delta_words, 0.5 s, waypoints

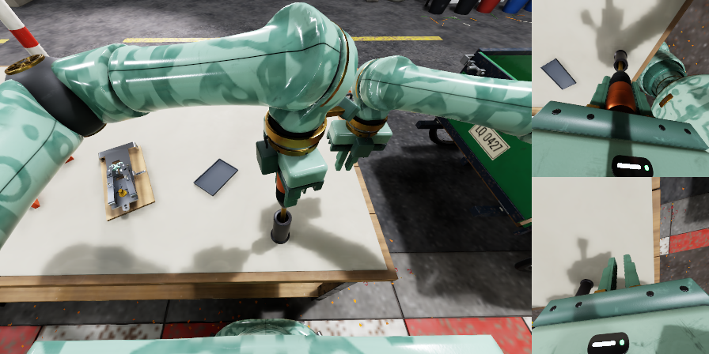R 189 401 322, 0 100 0, 100 0 2, 14. L 34 306 192, 0 100 0, 28 0 -96, 36. Base. Camera 522, 0 81 58, 100 0 0

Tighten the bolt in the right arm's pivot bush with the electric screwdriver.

R right 0 L left 27 up 48 away 10 ccw 4 close 10 B500500500
